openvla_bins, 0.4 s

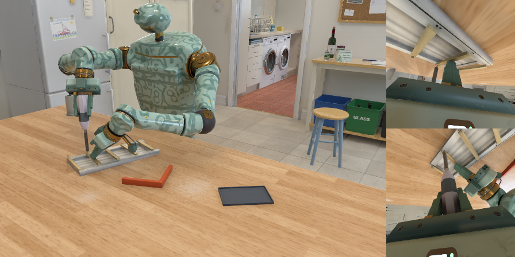R -387 -55 1182, 3 98 -20, 100 -1 7, 33. L -349 93 1189, -62 61 49, -38 31 -87, 0. Base. Camera 1286, 1 -94 -33

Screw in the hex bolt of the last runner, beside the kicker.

127 127 129 128 128 128 54 128 128 128 128 128 128 0 128 128 128
